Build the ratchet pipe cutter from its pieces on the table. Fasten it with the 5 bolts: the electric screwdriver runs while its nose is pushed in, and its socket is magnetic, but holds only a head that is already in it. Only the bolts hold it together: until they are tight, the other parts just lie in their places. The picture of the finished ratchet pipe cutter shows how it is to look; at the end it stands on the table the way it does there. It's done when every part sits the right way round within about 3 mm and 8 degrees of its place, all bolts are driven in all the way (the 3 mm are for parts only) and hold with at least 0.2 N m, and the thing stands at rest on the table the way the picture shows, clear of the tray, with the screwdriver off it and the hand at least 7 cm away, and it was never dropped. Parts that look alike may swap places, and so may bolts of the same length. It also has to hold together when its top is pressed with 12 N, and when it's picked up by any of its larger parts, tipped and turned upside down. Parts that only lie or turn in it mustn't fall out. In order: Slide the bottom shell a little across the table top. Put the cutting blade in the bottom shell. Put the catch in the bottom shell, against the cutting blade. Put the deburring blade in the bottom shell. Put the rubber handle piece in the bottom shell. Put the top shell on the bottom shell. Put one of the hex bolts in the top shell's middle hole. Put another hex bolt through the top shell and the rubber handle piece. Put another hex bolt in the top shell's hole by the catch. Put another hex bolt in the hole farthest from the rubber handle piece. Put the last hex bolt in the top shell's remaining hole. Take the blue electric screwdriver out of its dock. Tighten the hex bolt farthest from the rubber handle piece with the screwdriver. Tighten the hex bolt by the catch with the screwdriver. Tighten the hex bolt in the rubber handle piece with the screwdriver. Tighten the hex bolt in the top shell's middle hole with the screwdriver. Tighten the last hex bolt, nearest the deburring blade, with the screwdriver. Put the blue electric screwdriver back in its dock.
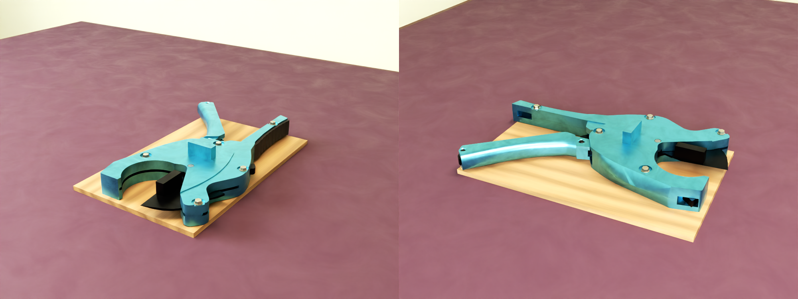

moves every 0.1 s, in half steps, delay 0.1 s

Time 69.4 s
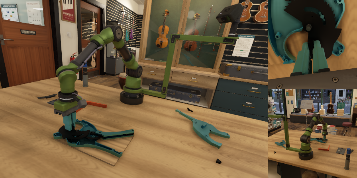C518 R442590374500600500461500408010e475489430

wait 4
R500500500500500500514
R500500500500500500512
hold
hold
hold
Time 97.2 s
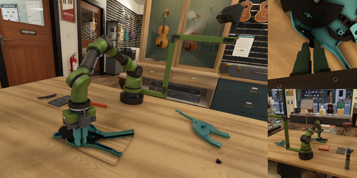C518 R461588352500600499573501568011e465503425

R500508498500504502500
R500506498
R498506500
R498506500
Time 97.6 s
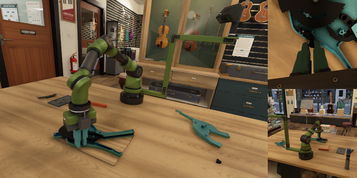C518 R461589352499600499575502566011e465503424

R500506500
R500504500
R500504502
hold
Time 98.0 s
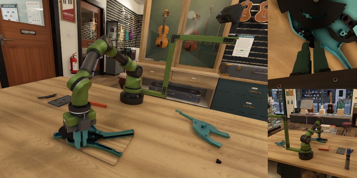C518 R461590352499600499575502566011e465504424

hold
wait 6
R500500500500502500500
R500500498500504500500
R500500498500506500500
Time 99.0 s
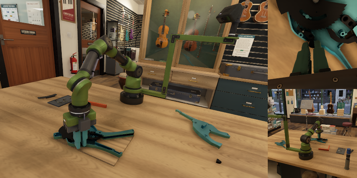C518 R461590352499600499575502566011e465504424

R498500500500506500500
R498500500500506500500
R498500500500506500500
hold
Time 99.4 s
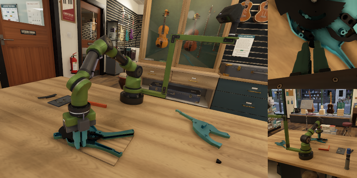C518 R461590352499600499578502562011e465504424

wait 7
R500500500500500500506
hold
hold
hold
hold
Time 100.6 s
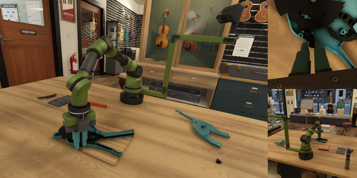C518 R461590352499600499579502562017e465504424

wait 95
R500498500
R500492500
R502484500
R510472500
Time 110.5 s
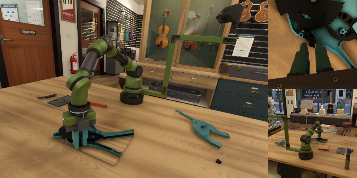C518 R461589352499600499579502562017e465504424

R524464500500498500500
R545458499500494500500
R565460499500492500500e522476504
R582464497500490500500
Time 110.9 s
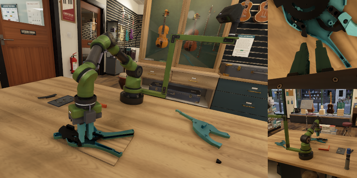C518 R468582352499600499577502564017e468499425

R589470499500490500505
R595476500502488498500
R596480498502488498500
R594484497500488500500
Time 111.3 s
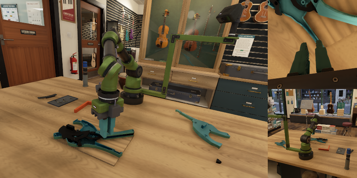C518 R487576351499600499572501570017e474495425

R595486500500490500500
R597488500500490500500
R601490501500488498505e535502484
R602492499500488498500
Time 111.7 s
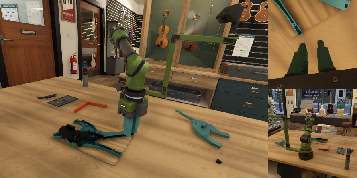C518 R507573351499600499566501575027e483493422

R602496497500488500500
R606498497500488500500
R606500497500488500500
R606504499500488498500
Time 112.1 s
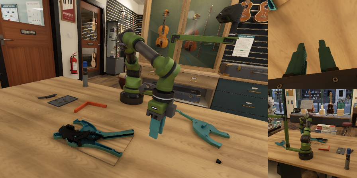C518 R532572351499600500558501581027e496495416

R606508499500488498500
R604508499500488500500
R600510498498488500503e560534480
R598512498498488498500
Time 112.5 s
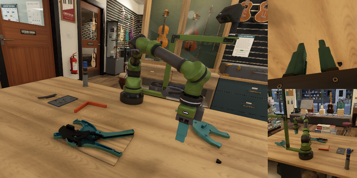C518 R552573351500600500551500586027e507499413

R598514498500488498500
R597518500500488500500
R593524499500488500500
R583526500498490500500
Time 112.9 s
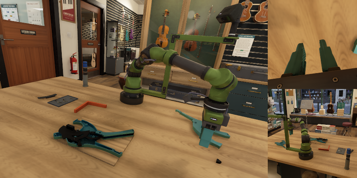C518 R573577351500600500544500590030e521508410

R569526499498492500500
R549520498
R529512499500496500500
R512504498
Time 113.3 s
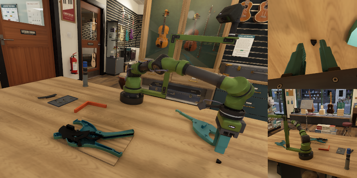C518 R585581350500600499539501592030e535518410

hold
R500500500
R500500500
hold
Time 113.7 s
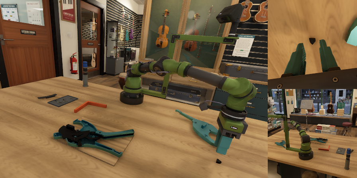C518 R586582350500600500538500592030e538520410

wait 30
R500504500
R500512500
R500524500
R500538500500502498500
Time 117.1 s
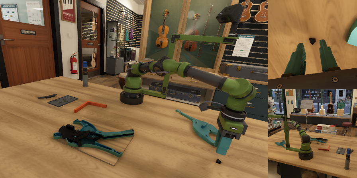C518 R586583350500600499538500592030e537521410

R500546500
R500544500
R500536500
R500526500
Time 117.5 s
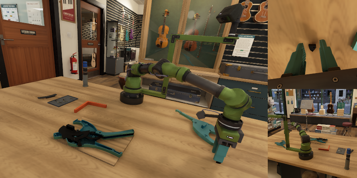C518 R587591350501600500539500592030e536524409

R500516500
R500508498
R500504498
R500502500
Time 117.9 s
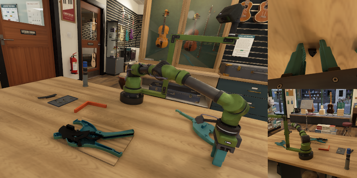C518 R586595350501600500539500592030e536526408

R500502500500500500494
hold
hold
R500502500500500500494
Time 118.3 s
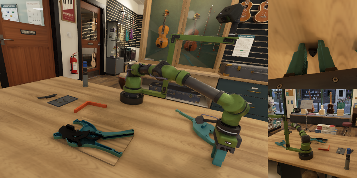C518 R586595350501600500539500592024e537526408

hold
R500502500500500500494
hold
R500502500500500500495
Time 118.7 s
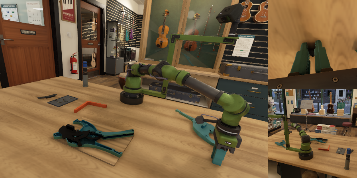C518 R587595350501600500539500592015e537526408

hold
R500502500500500500495
R500502500500500500504
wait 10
R500496500
R498490500
R490474500500502500500
R477460502500504500500
R460450508500506500500e448446497
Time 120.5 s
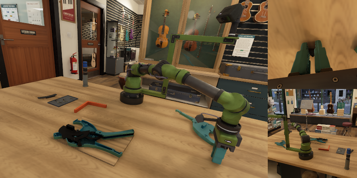C518 R586593350501600500540500592014e536524408

R443450513500508500500
R426464516500512500500
R416482518502514500500
R414508518502512500500
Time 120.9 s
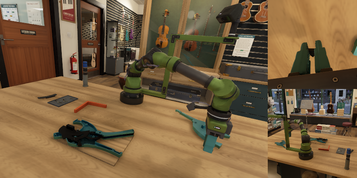C518 R574584352501600499545501589014e522511408

R420530517502512500500
R437544516500510500500
R456548511500506502500
R475540506500504502500
